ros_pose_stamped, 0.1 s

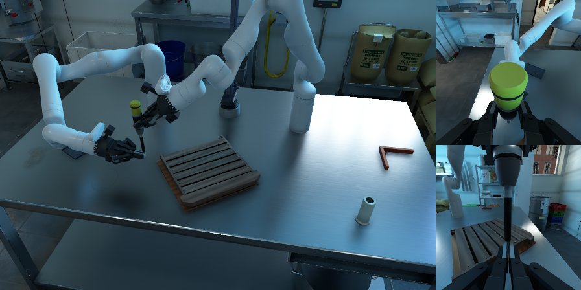R 522 -242 128, 0 99 -12, 100 0 0, 2. L 520 -209 273, 7 -80 -59, -100 -8 0, 31. Camera 1415 218 914, -78 -15 -61, -19 98 0
right_pose: {position: {x: 0.5217, y: -0.2419, z: 0.1275}, orientation: {x: -0.529, y: -0.529, z: -0.469, w: 0.468}}
right_gripper: {position: 0.0016}
left_pose: {position: {x: 0.5198, y: -0.2087, z: 0.2726}, orientation: {x: 0.657, y: -0.605, z: 0.332, w: 0.304}}
left_gripper: {position: 0.0314}

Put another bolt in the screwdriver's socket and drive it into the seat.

right_pose: {position: {x: 0.5217, y: -0.2416, z: 0.1283}, orientation: {x: -0.528, y: -0.529, z: -0.470, w: 0.469}}
right_gripper: {position: 0.0000}
left_pose: {position: {x: 0.5208, y: -0.2085, z: 0.2746}, orientation: {x: 0.656, y: -0.604, z: 0.332, w: 0.306}}
left_gripper: {position: 0.0004}
